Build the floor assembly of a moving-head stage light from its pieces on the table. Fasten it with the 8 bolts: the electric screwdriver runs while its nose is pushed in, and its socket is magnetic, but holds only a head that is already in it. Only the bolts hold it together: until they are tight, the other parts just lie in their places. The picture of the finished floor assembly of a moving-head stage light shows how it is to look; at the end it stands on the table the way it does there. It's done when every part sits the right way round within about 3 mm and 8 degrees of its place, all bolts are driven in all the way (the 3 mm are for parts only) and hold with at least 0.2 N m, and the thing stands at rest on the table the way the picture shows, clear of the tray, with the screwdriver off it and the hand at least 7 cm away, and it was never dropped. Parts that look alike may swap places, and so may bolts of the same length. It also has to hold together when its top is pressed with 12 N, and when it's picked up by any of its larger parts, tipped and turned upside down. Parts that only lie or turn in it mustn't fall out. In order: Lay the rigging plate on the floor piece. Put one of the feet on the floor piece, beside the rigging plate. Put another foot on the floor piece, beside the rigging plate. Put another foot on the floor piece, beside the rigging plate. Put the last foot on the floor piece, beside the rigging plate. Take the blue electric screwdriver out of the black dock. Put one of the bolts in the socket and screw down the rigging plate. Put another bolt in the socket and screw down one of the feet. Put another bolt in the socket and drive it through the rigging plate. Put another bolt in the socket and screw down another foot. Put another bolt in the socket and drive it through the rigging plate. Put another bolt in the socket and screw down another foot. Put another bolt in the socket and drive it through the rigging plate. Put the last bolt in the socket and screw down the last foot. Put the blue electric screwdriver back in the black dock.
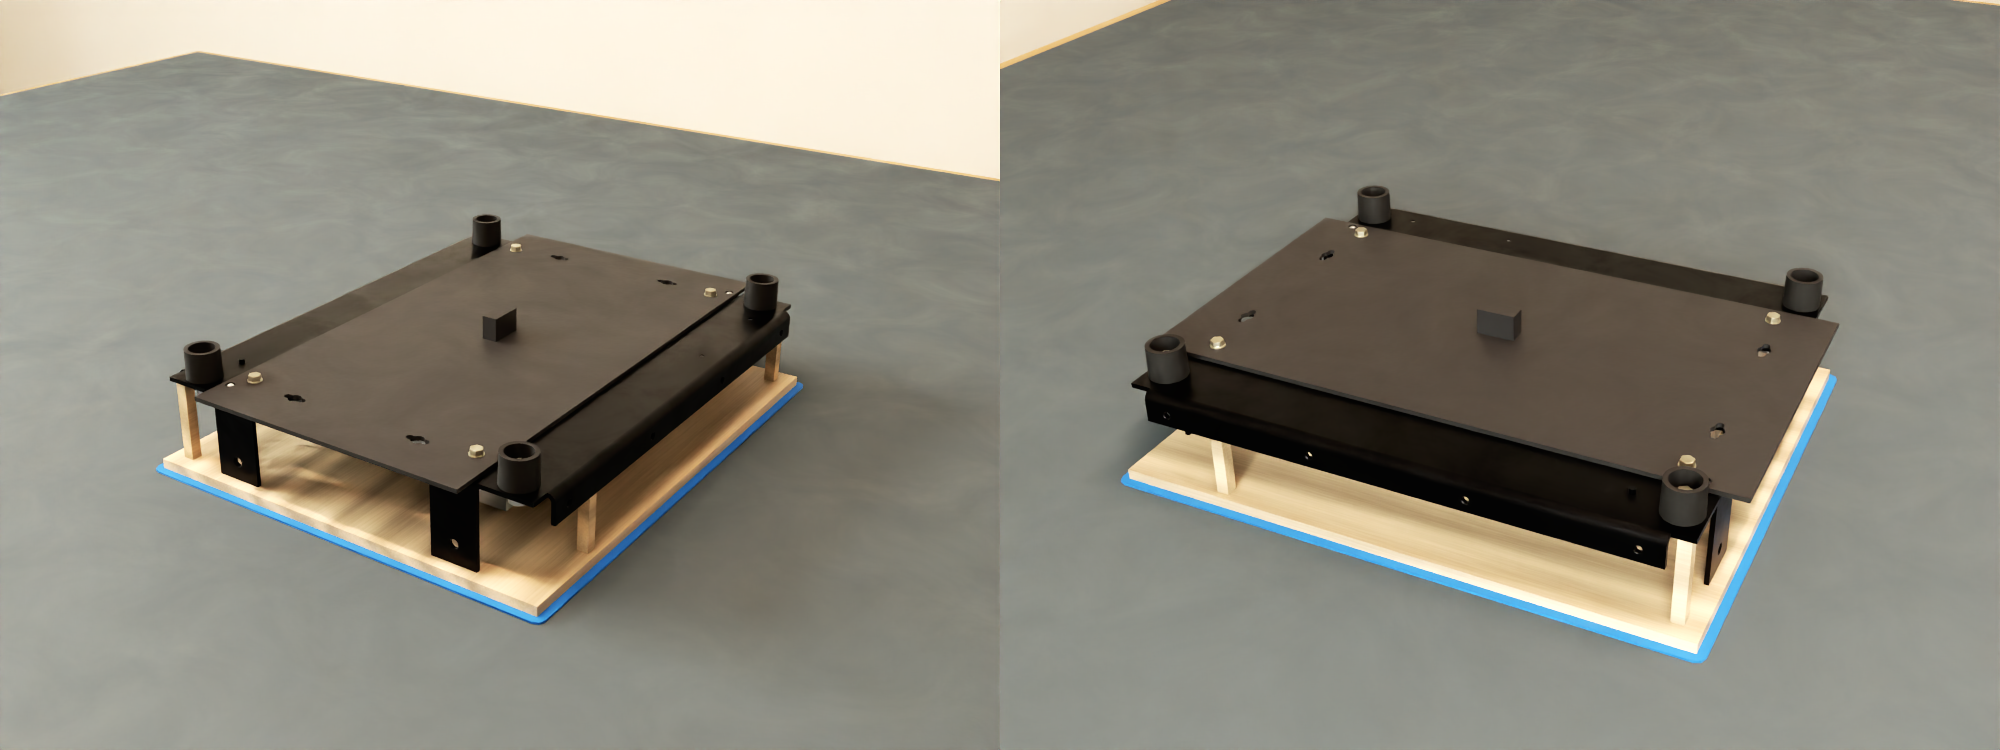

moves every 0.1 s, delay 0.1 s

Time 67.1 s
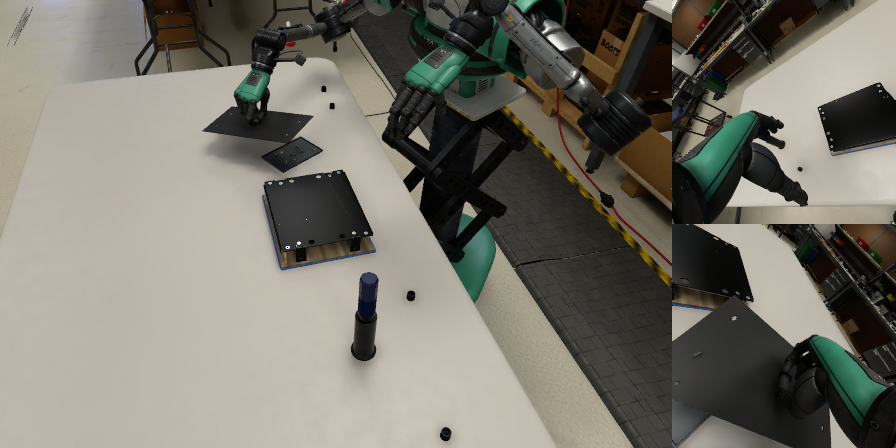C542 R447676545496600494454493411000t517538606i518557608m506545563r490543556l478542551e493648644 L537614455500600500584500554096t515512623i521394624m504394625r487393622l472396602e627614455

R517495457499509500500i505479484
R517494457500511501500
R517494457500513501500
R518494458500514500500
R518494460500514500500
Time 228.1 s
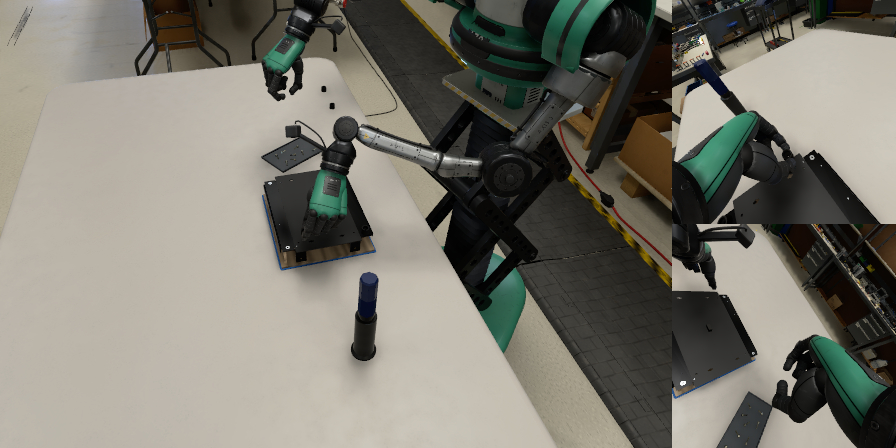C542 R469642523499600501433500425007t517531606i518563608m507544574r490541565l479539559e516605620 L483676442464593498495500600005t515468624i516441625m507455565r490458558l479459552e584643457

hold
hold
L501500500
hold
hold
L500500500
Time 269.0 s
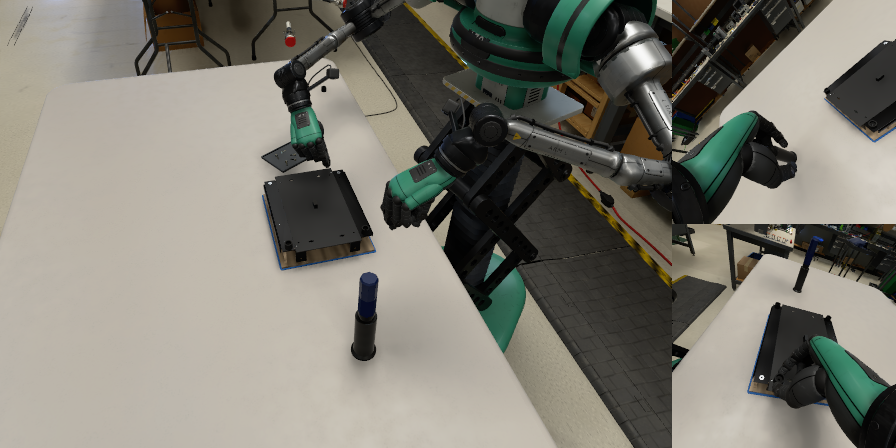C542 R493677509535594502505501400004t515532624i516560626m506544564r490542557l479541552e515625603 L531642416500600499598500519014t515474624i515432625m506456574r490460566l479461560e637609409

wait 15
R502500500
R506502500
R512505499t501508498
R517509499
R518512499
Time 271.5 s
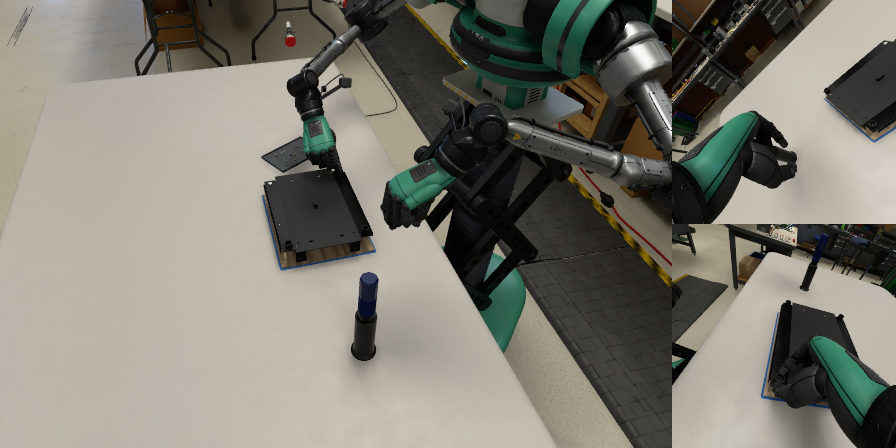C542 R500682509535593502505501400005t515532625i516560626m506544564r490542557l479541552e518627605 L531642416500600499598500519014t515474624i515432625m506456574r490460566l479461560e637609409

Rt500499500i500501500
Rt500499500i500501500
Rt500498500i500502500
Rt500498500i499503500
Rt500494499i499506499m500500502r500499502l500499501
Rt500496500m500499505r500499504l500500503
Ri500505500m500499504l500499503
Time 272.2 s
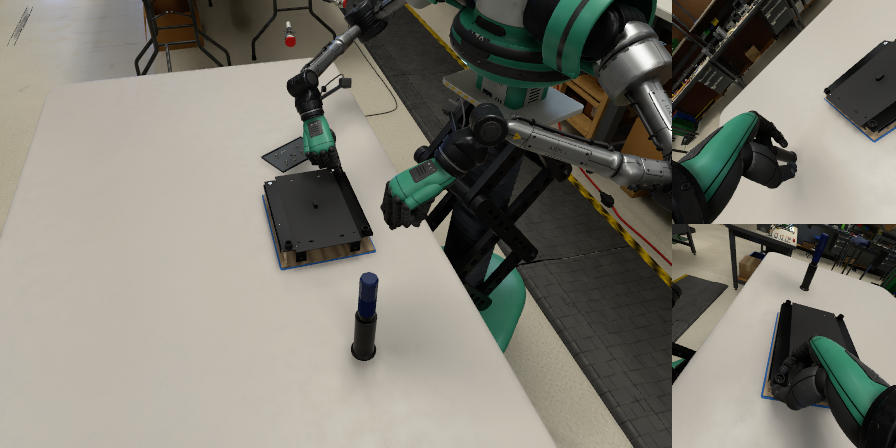C542 R500682509535594502505501400014t515526624i515566625m506544567r490541560l479540554e518627605 L531642416500600499598500519014t515474624i515432625m506456574r490460566l479461560e637609409

Rm500498505
Rm500499504r500500502l500500502
Rr500500502l500500502
Ri500499500m500500502
Rm500501502r500499504l500499503
hold
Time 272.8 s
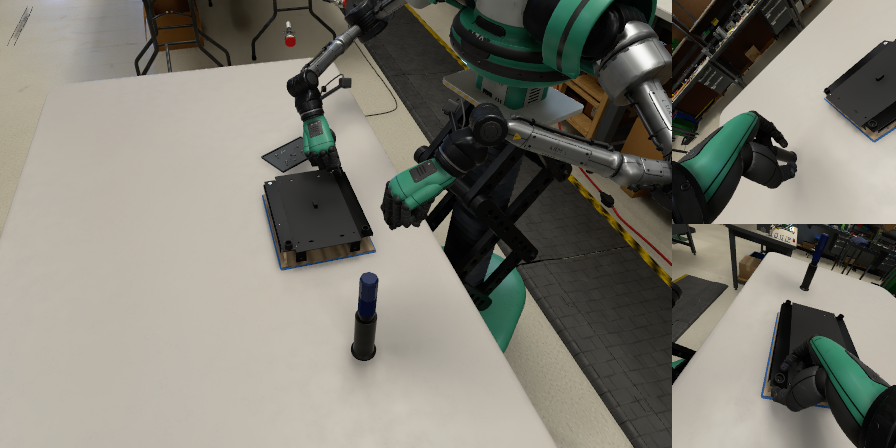C542 R500682509535594502505501400014t515526625i515568626m507542572r490541564l479540558e518627605 L531642416500600499598500519014t515474624i515432625m506456574r490460566l479461560e637609409

hold
Rm500501501
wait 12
Ri499500500
hold
hold
hold
hold
hold
hold
Ri500499500
hold
Ri500499499
hold
hold
Ri500501501
Ri500501501
hold
hold
hold
hold
hold
hold
hold
hold
hold
hold
Ri500500499
hold
hold
Ri500500501
Ri500500501
hold
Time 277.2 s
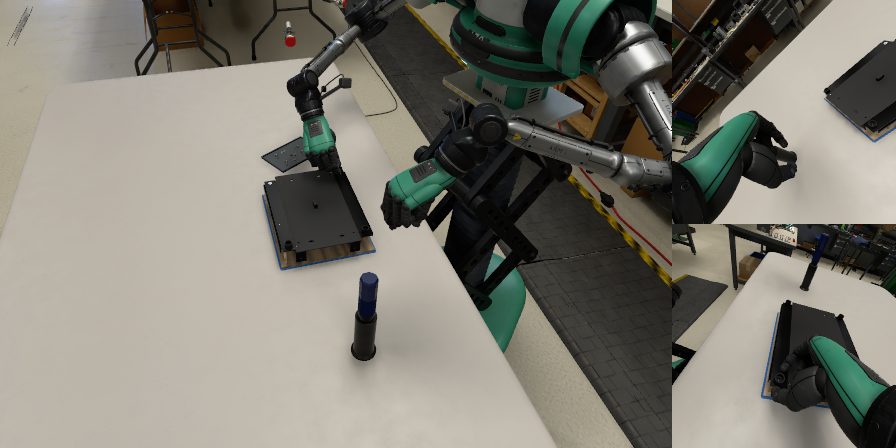C542 R500682509535594502505501400014t515526625i515567625m507544574r490540566l479539559e518627605 L531642416500600499598500519014t515474624i515432625m506456574r490460566l479461560e637609409

hold
hold
hold
hold
hold
hold
hold
Ri500500499
hold
hold
hold
Ri500500501
hold
hold
hold
hold
hold
Ri499500500
hold
hold
hold
Ri500500499
hold
hold
hold
Ri500500501
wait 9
Ri500501499
hold
hold
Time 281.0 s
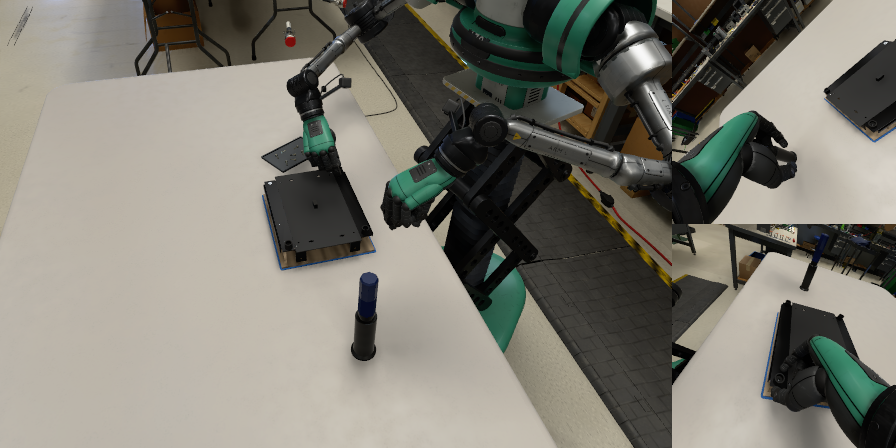C542 R500682509535594502505501400014t515526625i515567625m507544574r490540566l479539559e518627605 L531642416500600499598500519014t515474624i515432625m506456574r490460566l479461560e637609409

hold
Ri500500501
hold
hold
hold
Ri500499500
hold
hold
hold
Ri500499499
hold
hold
Ri500501500
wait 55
R500499500t500497500i500503501
R500494502
R499489506
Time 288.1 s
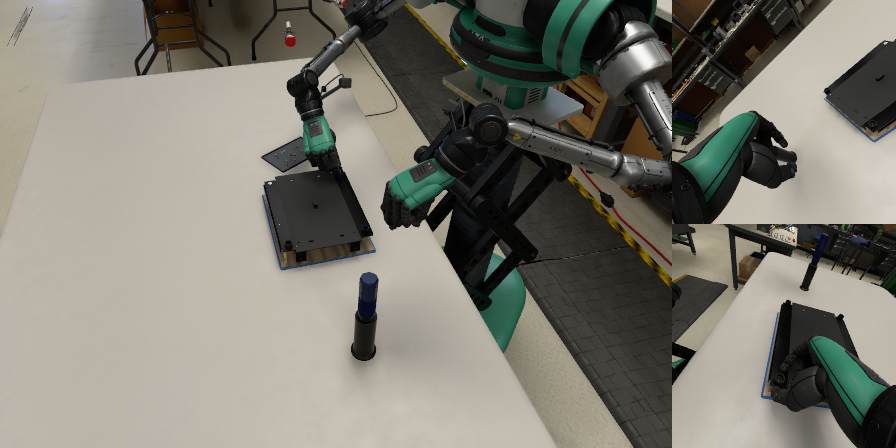C542 R500682509535594502505501400017t515524625i516569626m507544574r490540566l479539559e518626605 L531642416500600499598500519014t515474624i515432625m506456574r490460566l479461560e638609409

R497489518500498500500
R495493532500497500500
R493496546500495500500
R493499554500493500500
R493502556500492499500
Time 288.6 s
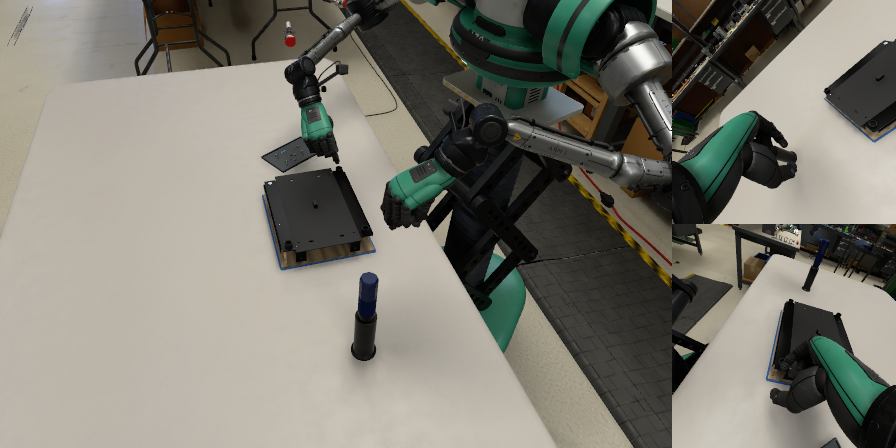C542 R497678527534594505512500401019t515523625i516570626m507544574r490540566l479539559e520617617 L531642416500600499598500519014t515474624i515432625m506456574r490460566l479461560e638609409

R493504556500491499500
R493504556500490499500
R492504556501490500500
R492503557501489500500e501475512
R492503557501489500500
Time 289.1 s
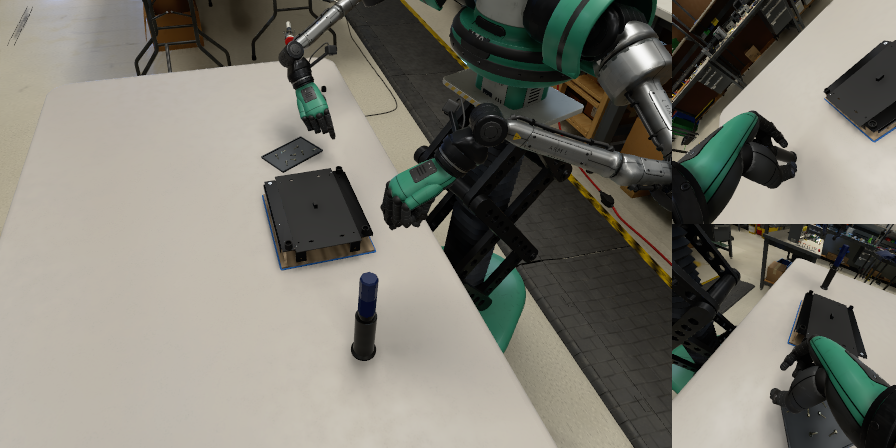C542 R494680553534594510527500404019t515523625i516570626m507544574r490540566l479539559e523604626 L531642416500600499598500519014t515474624i515432625m506456574r490460566l479461560e638609409

R492503556500489499500
R492504555500488499500
R492503555501488500500
R493502555501488500500
R492502555501489500500
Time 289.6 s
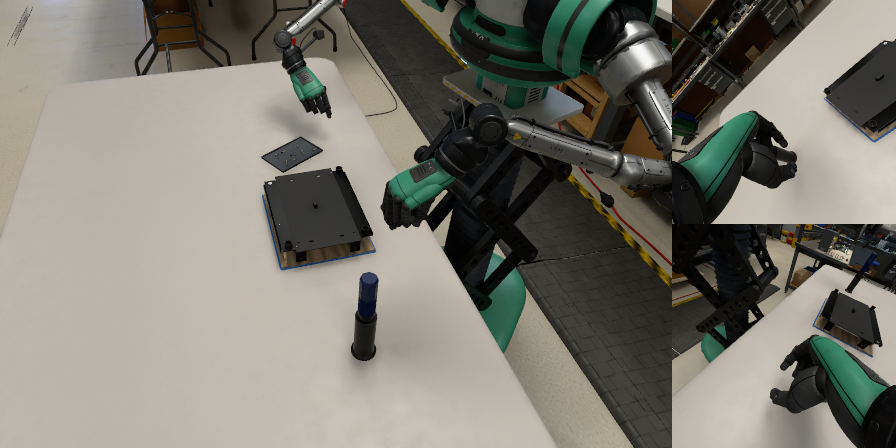C542 R489681585531594517548500412019t515523625i516570626m507544574r490540566l479539559e523597629 L531642416500600499598500519014t515474624i515432625m506456574r490460566l479461560e638609409

R491503556501489499500
R491505556501490499500
R492506555501490500500
R492507555501491500500
R492507554501492500500
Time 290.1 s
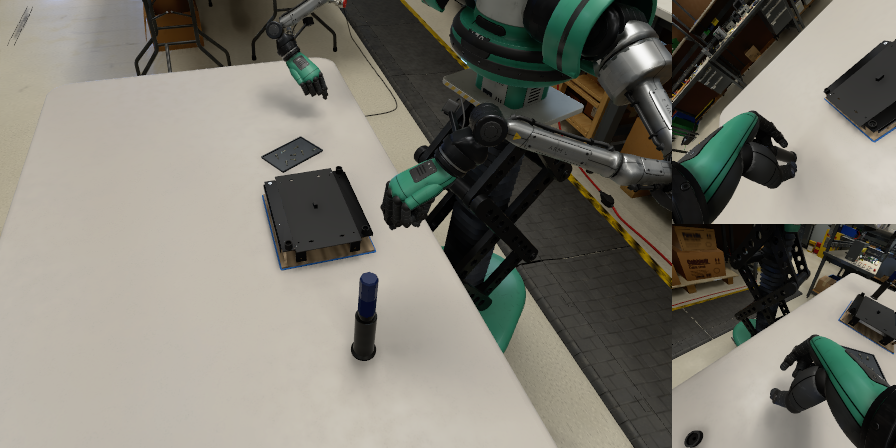C542 R484683612528594521561499421019t515523625i516570626m507544574r490540566l479539559e523600628 L531642416500600499598500519014t515474624i515432625m506456574r490460566l479461560e638609409

R494508549501494500500
R495509541501495500500
R497510528
R498511515502498500500
hold
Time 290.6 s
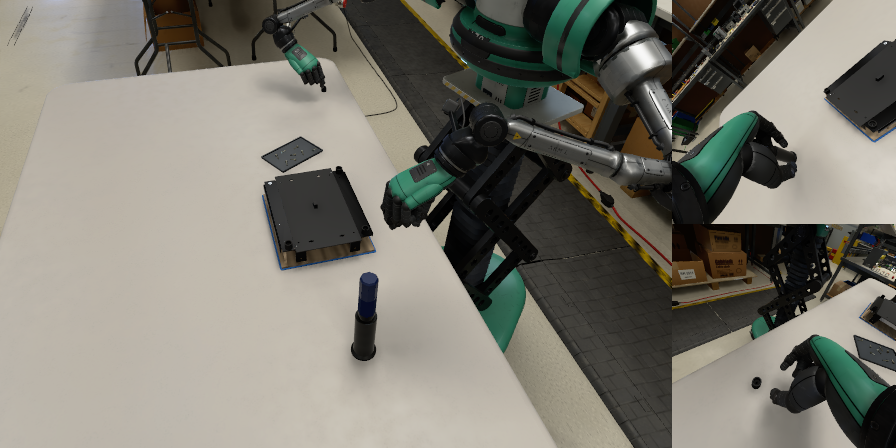C542 R481687633527594523567499426019t515523625i516570626m507544574r490540566l479539559e520607622 L531642416500600499598500519014t515474624i515432625m506456574r490460566l479461560e638609409

R500503500501499500500
hold
hold
hold
hold
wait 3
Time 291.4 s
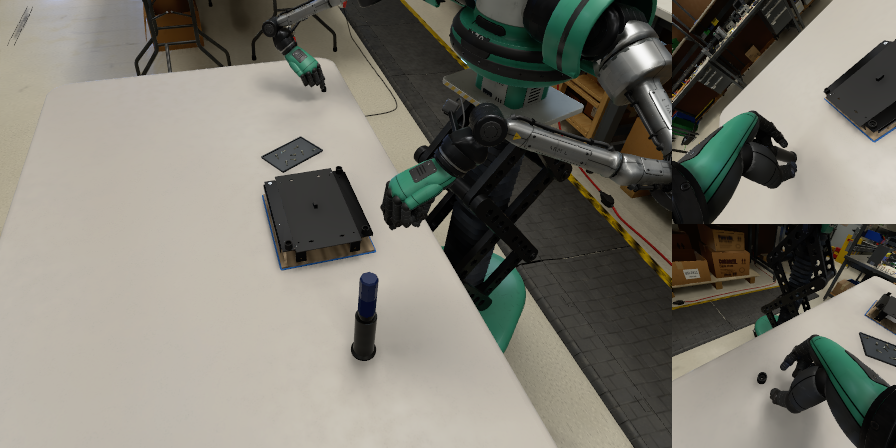C542 R481689633527593524568500427019t515523625i516570626m507544574r490540566l479539559e520608622 L531642416500600499598500519014t515474624i515432625m506456574r490460566l479461560e638609409

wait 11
R500500501
R503501503
R506502506
R511506510
R514510512
R511512509
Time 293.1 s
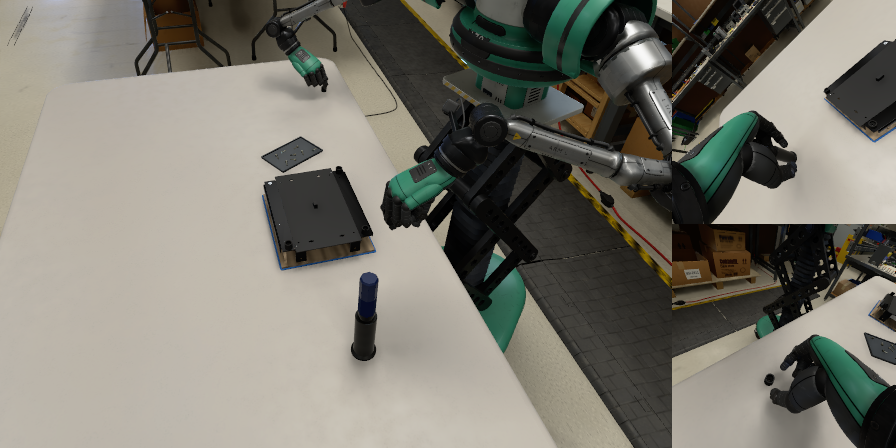C542 R486692637527593524568500427019t515523625i516570626m507544574r490540566l479539559e522608624 L531642416500600499598500519014t515474624i515432625m506456574r490460566l479461560e638609409

R505511505
R501507501
hold
R500500500
Rt500507500i499494500
Ri500493500
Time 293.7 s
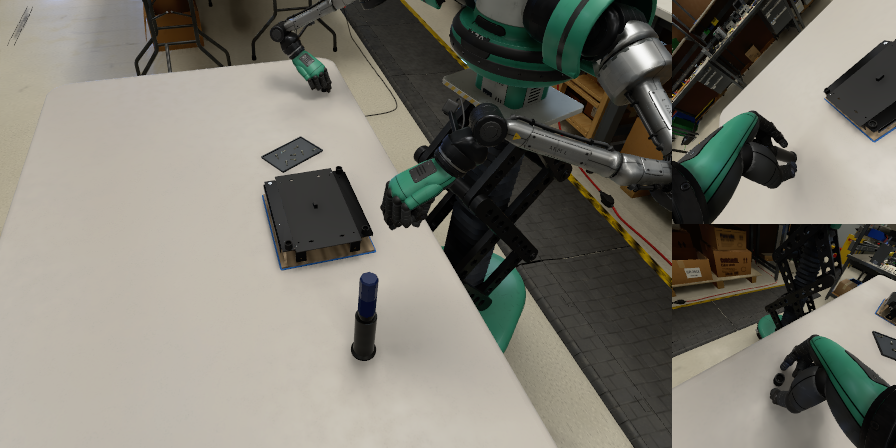C542 R487694638527593524568500427017t515524625i515569626m507544574r490540566l479539559e522610623 L531642416500600499598500519014t515474624i515432625m506456574r490460566l479461560e638609409

Rt500507500i500493500
Rt500506499i501492499
Rt500506500i501493500
Ri501494500
Rt500502499i500497499
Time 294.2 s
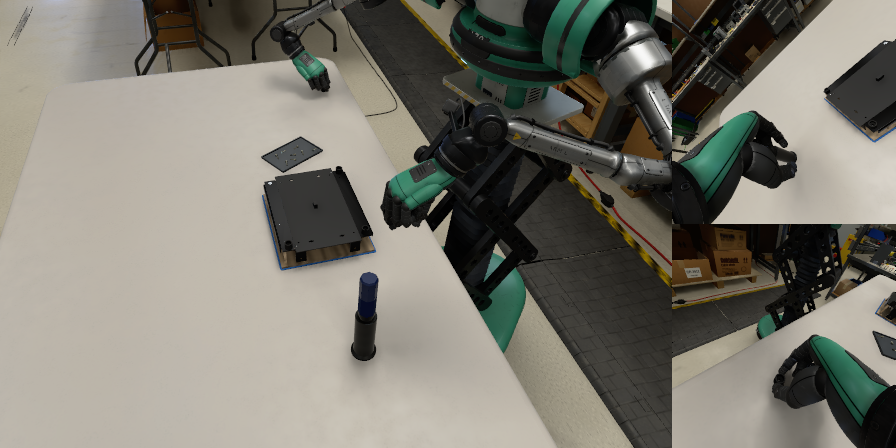C542 R486694638527593524568500427005t515531625i516560626m507544574r490540566l479539559e522610623 L531642416500600499598500519014t515474624i515432625m506456574r490460566l479461560e638609409

Rt501507497i501493497m500500498r500500497l500501498
Rm500500497l501500497
Rt501510498i501491498m500500497r500500497
Ri501491498m500500497r500500497l501500498
Rm500500497r500500497l500500498
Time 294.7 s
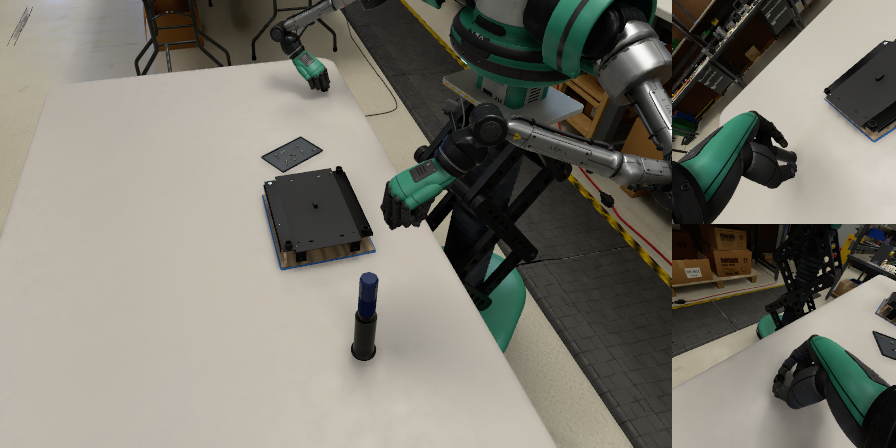C542 R486694638527593524568500427004t515532624i516559626m507544571r490540563l479539557e522610623 L531642416500600499598500519014t515474624i515432625m506456574r490460566l479461560e638609409

Rm500500497r500500497l500500498
Rm500500497r500500497l500500498
Rm500500497r500501498l500501498
Rm500500497
Rr499501499l500501499
Rr499501499l500501499
R500497500
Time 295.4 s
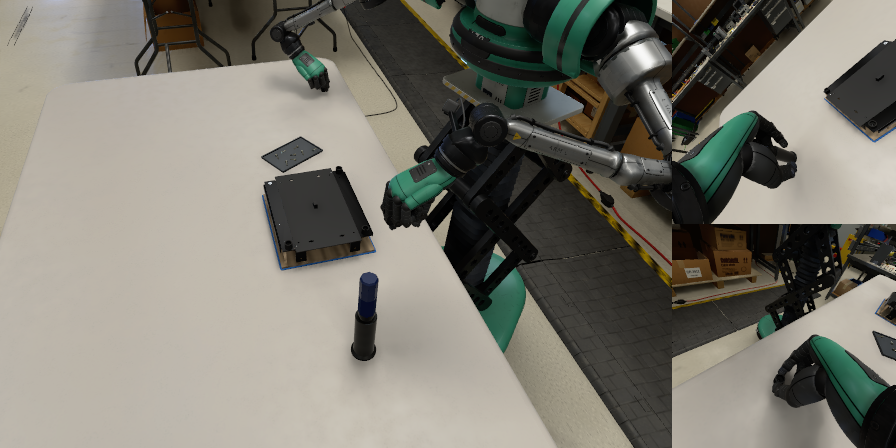C542 R486694638527593524568500427004t515532625i516559626m507544565r490541559l479540553e522610623 L531642416500600499598500519014t515474624i515432625m506456574r490460566l479461560e638609409

R499491499r500501499
R497486492r500501499
R495485479500502500500
R492487466500504500500
R488488456500505500500
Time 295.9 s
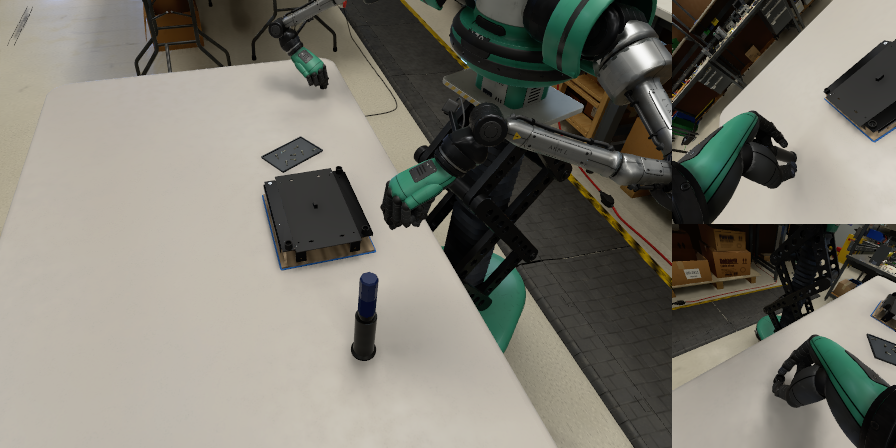C542 R485689632527593524567500426004t515532625i516559626m507544565r490542558l479541552e523605626 L531642416500600499598500519014t515474624i515432625m506456574r490460566l479461560e638609409

R486490450500506500500e495498497
R486492447499506500500
R486493446499507500500
R487495446499508500500
R488495446500508500500
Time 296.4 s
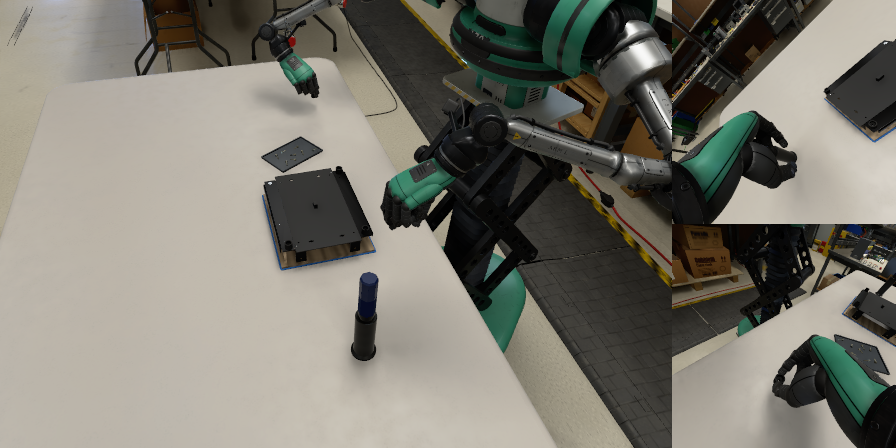C542 R478685606529593521558500419004t515532625i516559626m507544565r490542557l479541552e520607622 L531642416500600499598500519014t515474624i515432625m506456574r490460566l479461560e638609409

R487495446500509500500
R486494447499509500500
R485494447499510500500
R485494447500510500500
R485494446500510501500
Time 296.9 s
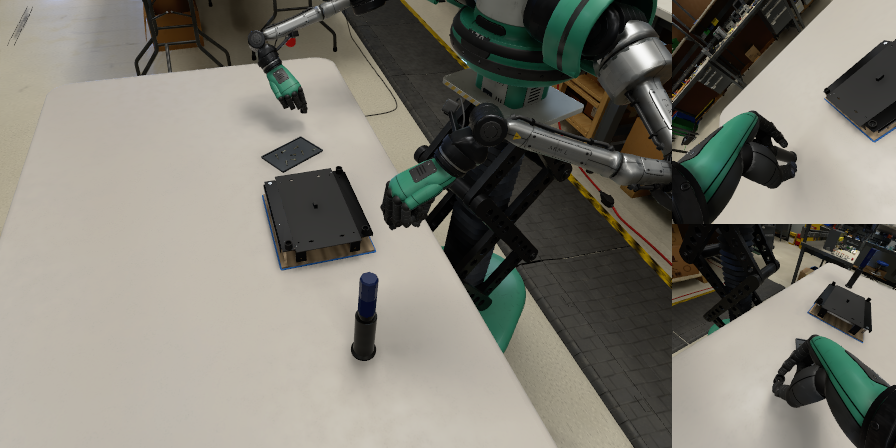C542 R471682578533593516544500410004t515532625i516559626m507544565r490542557l479541552e516615613 L531642416500600499598500519014t515474624i515432625m506456574r490460566l479461560e638609409

R486494446500510501500
R486493447499510500500
R486493447499509500500
R486494447500509501500
R486494446500509501500
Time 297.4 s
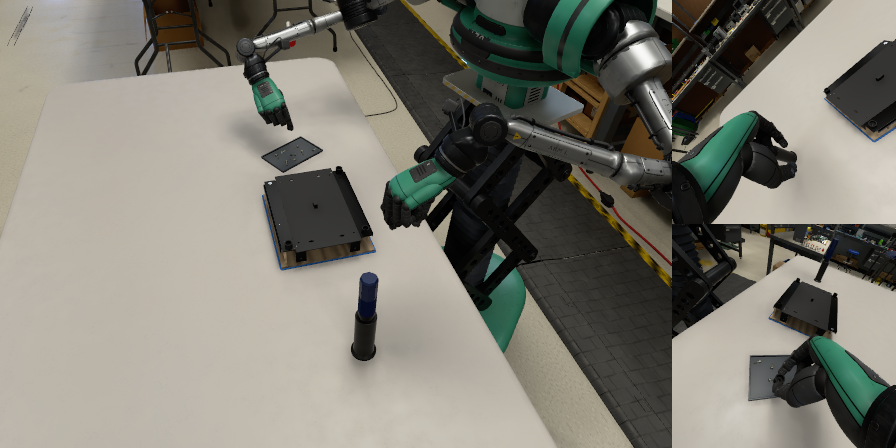C542 R464679550535593511528500404004t515532625i516559626m507544565r490542557l479541552e510620600 L531642416500600499598500519014t515474624i515432625m506456574r490460566l479461560e638609409

R485493446500509501500
R484493447500508500500
R483494447499508501500e485498464
R484494447499507501500
R485494446500507501500
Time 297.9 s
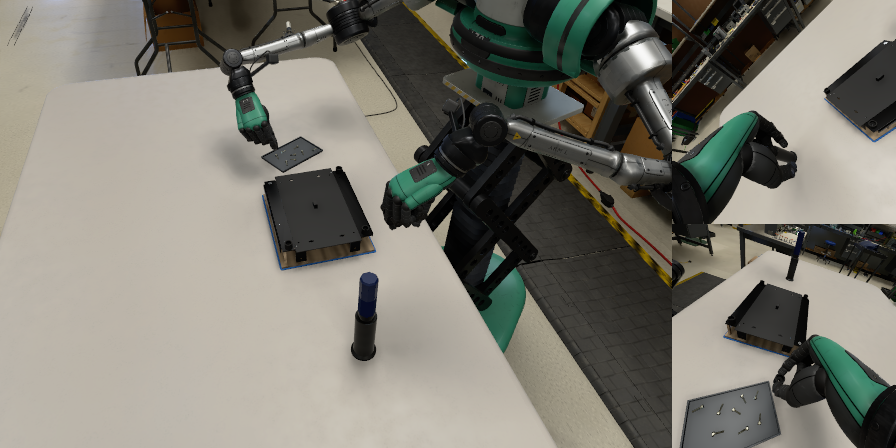C542 R456676519536593505513500401004t515532625i516559626m507544565r490542557l479541552e503620581 L531642416500600499598500519014t515474624i515432625m506456574r490460566l479461560e637609409

R487495448500506501500
R490497454500504501500
R492500465500503501500
R494505478
R496506489
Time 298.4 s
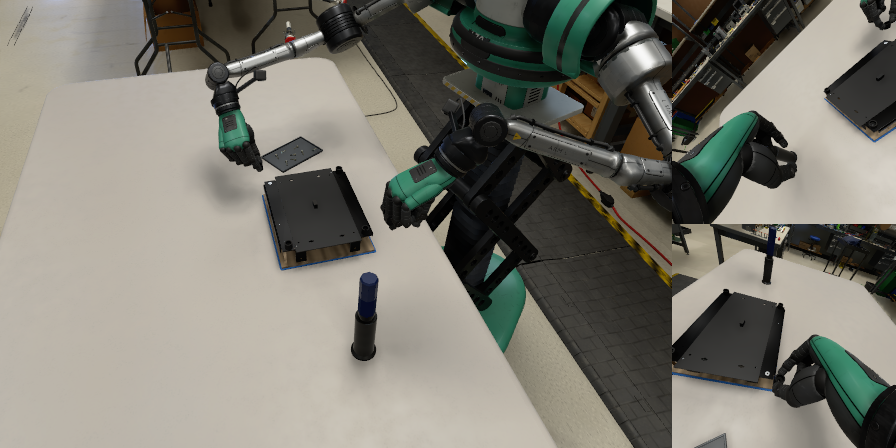C542 R451675498536593503506501400004t515532625i516559626m507544565r490542557l479541552e500615560 L531642416500600499598500519014t515474624i515432625m506456574r490460566l479461560e637609409

R499504496
hold
hold
hold
R500499500500501500500
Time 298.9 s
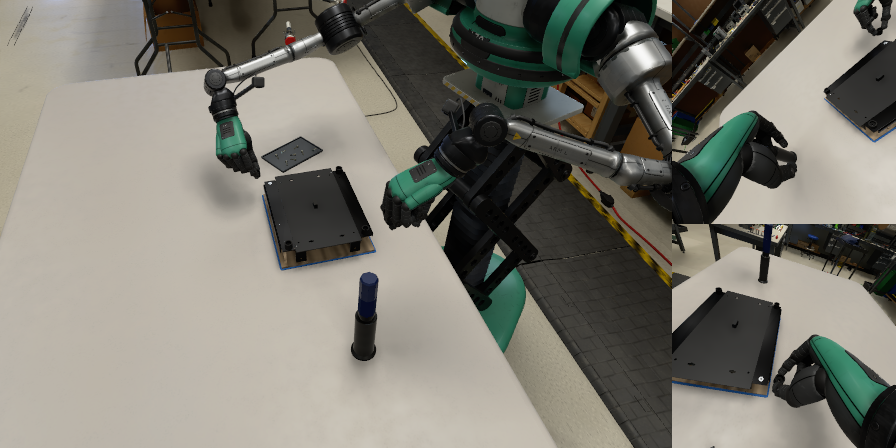C542 R450676497535593502506501400004t515532625i516559626m507544565r490542557l479541552e500614558 L531642416500600499598500519014t515474624i515432625m506456574r490460566l479461560e638609409

hold
hold
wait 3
R500500500t500508498
hold
hold
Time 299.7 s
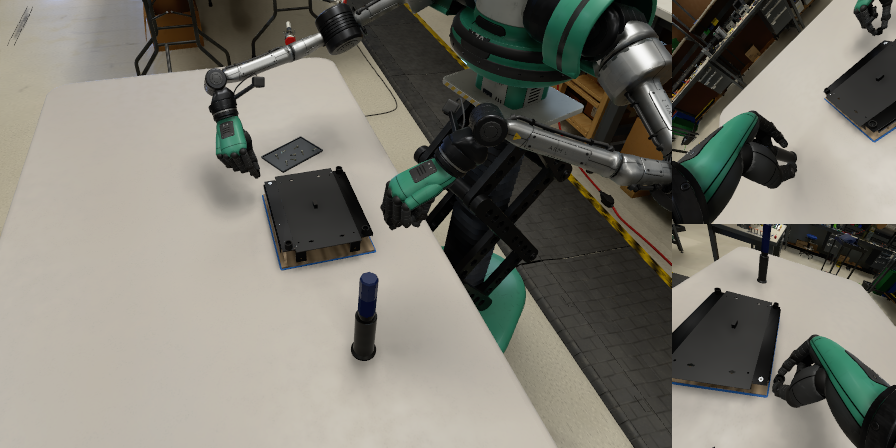C542 R450676497536593502505501400004t515532625i516559626m507544565r490542557l479541552e500615559 L531642416500600499598500519014t515474624i515432625m506456574r490460566l479461560e638609409

hold
hold
hold
hold
Rt501509498
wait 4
